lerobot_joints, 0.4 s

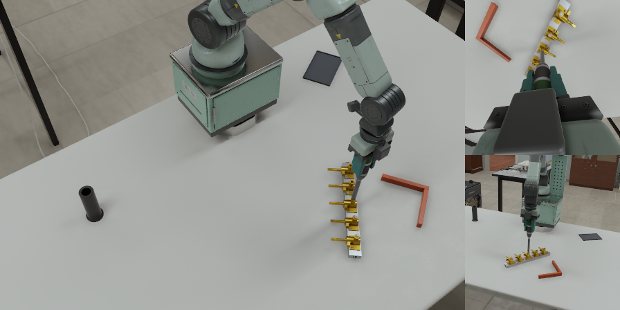R joints -13 39 -1 100 1 42 11, 490 72 203, 0 0 -100, 0 -100 0, 31. Camera 962 -648 1276, -50 35 -79, 57 82 0
{"j1.pos": -12.6, "j2.pos": 38.5, "j3.pos": -1.1, "j4.pos": 99.7, "j5.pos": 1.1, "j6.pos": 41.8, "j7.pos": 10.9, "grip.pos": 33}

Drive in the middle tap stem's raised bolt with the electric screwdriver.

{"j1.pos": -12.6, "j2.pos": 38.3, "j3.pos": -1.1, "j4.pos": 99.4, "j5.pos": 1.1, "j6.pos": 42.5, "j7.pos": 10.9, "grip.pos": 23}
